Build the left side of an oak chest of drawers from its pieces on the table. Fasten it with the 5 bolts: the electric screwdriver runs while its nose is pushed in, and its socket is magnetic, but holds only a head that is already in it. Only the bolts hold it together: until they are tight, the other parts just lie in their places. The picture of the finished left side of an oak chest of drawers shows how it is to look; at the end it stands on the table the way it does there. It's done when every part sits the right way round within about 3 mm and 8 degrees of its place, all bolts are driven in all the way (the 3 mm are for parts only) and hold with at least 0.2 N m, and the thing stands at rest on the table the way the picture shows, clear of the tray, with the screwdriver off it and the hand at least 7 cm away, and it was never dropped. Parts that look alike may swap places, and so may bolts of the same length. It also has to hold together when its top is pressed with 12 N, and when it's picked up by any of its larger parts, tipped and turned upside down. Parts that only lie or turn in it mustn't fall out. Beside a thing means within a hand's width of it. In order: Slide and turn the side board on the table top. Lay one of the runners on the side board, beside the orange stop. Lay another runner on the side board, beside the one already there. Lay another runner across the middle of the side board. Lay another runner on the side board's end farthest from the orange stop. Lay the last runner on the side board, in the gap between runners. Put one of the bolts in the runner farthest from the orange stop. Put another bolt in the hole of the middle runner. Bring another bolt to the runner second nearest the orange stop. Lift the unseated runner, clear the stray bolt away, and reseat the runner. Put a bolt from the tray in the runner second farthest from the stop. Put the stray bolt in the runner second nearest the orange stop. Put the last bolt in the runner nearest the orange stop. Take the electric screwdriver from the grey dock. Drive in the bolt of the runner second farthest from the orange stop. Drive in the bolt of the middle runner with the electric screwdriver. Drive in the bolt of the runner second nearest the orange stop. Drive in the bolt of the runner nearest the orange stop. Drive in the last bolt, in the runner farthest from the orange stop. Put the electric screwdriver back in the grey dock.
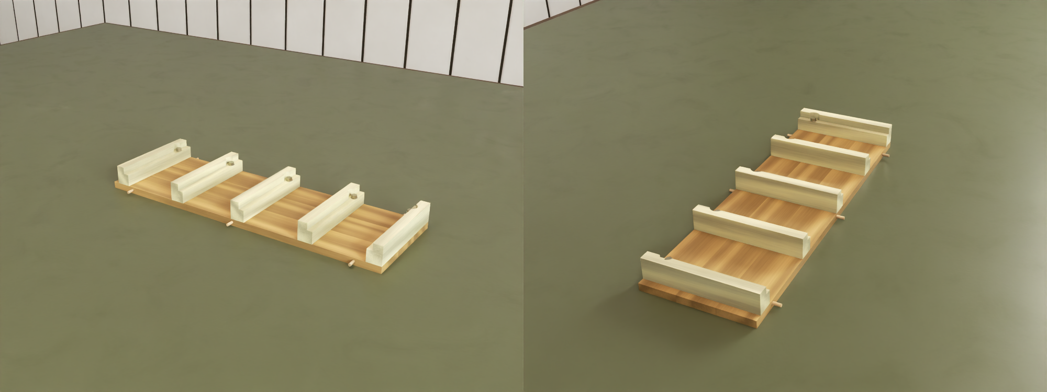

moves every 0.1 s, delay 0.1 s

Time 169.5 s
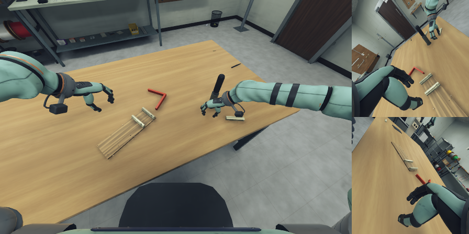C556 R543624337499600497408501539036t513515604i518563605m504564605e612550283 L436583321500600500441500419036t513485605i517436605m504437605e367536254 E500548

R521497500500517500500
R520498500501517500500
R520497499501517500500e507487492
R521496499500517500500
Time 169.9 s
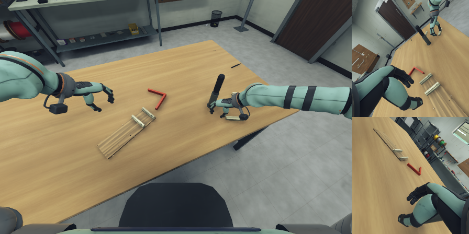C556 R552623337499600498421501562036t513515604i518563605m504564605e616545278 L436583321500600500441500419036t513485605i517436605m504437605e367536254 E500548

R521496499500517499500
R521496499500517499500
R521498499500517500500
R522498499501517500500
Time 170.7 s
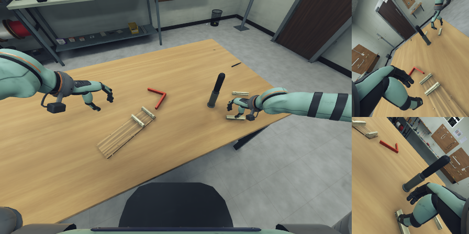C556 R571621336500600499464501593036t513515604i518563605m504564605e623541267 L436582320500600500441500419036t513485605i517436605m504437605e367535253 E500548

R521497499501517500500
R521497499500517500500
R520499499500517499500
R519501499500516499500
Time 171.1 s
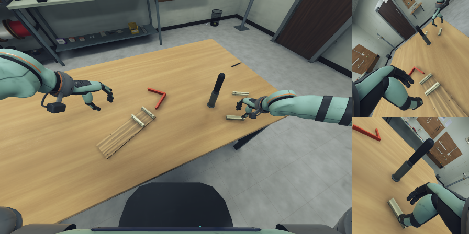C556 R581620336499600500489500599036t513515604i518563605m504564605e625541262 L436582320500600500441500419036t513485605i517436605m504437605e367535254 E500548

R515505499500513499500
R510509500500509500500
R506510500501505500500
R503509499
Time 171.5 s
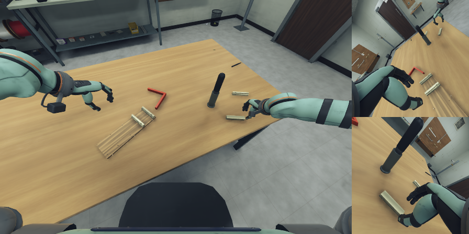C556 R587623336500600500509500600036t513515604i518563605m504564605e626543262 L436582321500600500441500419036t513485605i517436605m504437605e367535254 E500548

R501504499500501500500
hold
R500499499
hold
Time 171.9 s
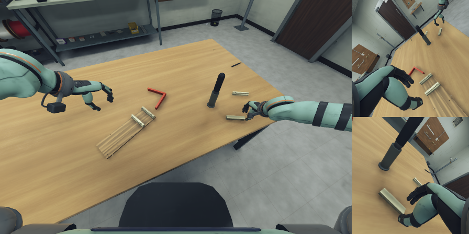C556 R588626336500600500512500599036t513515604i518563605m504564605e626544262 L436582320500600500441500419036t513485605i517436605m504437605e367535253 E500548

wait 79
R500500500
R500502502
R502506504500499499500
R503511507500498499500
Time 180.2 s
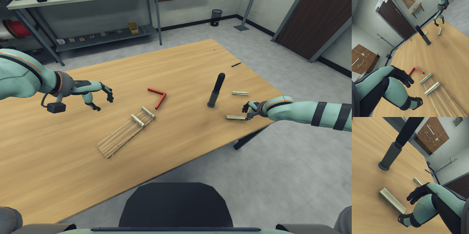C556 R588627337500600500512500599036t513515604i518563605m504564605e625545263 L436582321500600500441500419036t513485605i517436605m504437605e367535254 E500548

R503514509
R504516509500499500500
R504516507
R502515504501499500500e494509507
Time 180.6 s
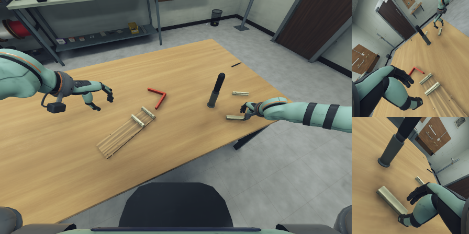C556 R590635341500600499509501600036t513515604i518563605m504564605e623551266 L436582320500600500441500419036t513485605i517436605m504437605e367535253 E500548

R500512502
R500509499
R500507498
R500502500
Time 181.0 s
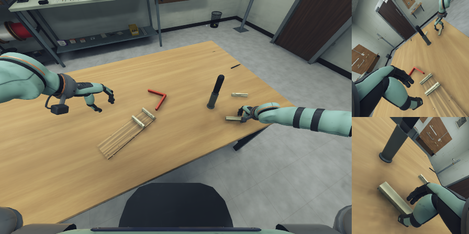C555 R591642343500600500508500600036t513515604i518563605m504564605e622555269 L436584321500600500441500419036t513485605i517436605m504437605e367536254 E500548

R500501500
hold
hold
Rt500504500i500496500m500496500
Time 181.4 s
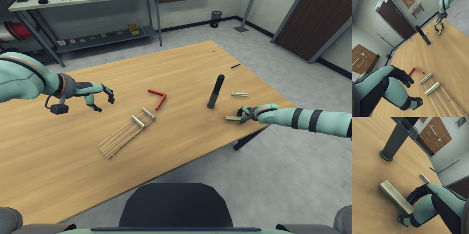C556 R591643343500600500508500600036t513515604i518563605m504564605e622555269 L436584321500600500441500419036t513485605i517436605m504437605e367536254 E500548

Rt500506500i500495500m500495500
Ri500495500
Rt500505500i500495500m500495500
Rt500504500i500495500m500495500
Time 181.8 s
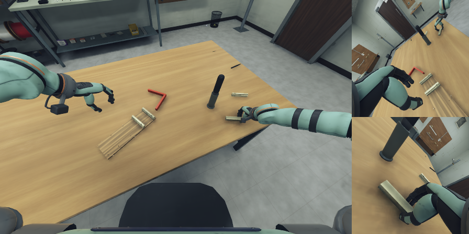C555 R591643343500600500508500600026t513520604i518559605m504559605e622555269 L436584321500600500441500419036t513485605i517436605m504437605e367536254 E500548

Rt500504500i500495500m500495500
Rt500504500i500495500m500495500
Rt500504500i500495500m500495500
Rt500499500i500499500m500497500
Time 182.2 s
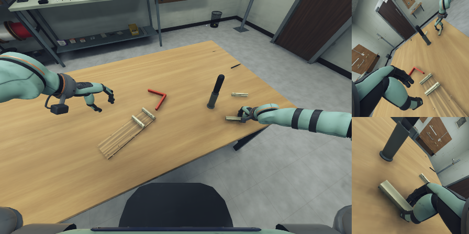C555 R591643343500600500508500600017t513524605i518553606m504553606e622555269 L436584321500600500441500419036t513485605i517436605m504437605e367536254 E500548

Rt500504499i500497499m500500499
Rt501509497i500495498m500499499
Rt501513497i500494498m500498499
Rm500497499
Ri499493498m500496499
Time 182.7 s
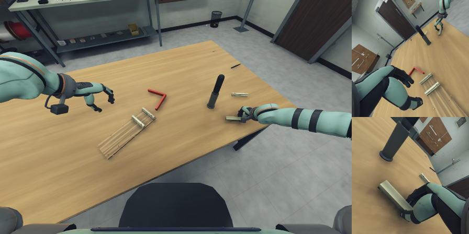C555 R591643343500600500508500600015t513525604i518552605m504553605e622555269 L436584321500600500441500419036t513485605i517436605m504437605e367536254 E500548

hold
hold
hold
hold
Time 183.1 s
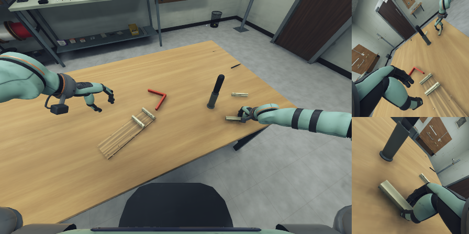C555 R591643343500600500508500600015t513525605i517553605m503553605e622555269 L436584321500600500441500419036t513485605i517436605m504437605e367536254 E500548

Rm500496498
hold
hold
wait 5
R500496499
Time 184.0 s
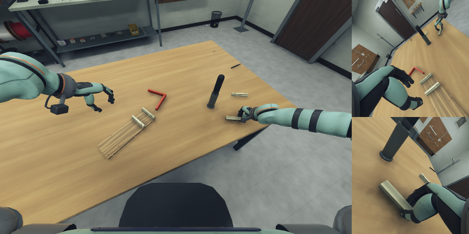C555 R591643343500600500508500600015t513525605i517552605m503553605e622555269 L436584321500600500441500419036t513485605i517436605m504437605e367536254 E500548

R500493499t500511497
R499487499
R499479499500499500500 Lm500499500
R495474498500497501500 L502498498500501498500t500501500i500499500
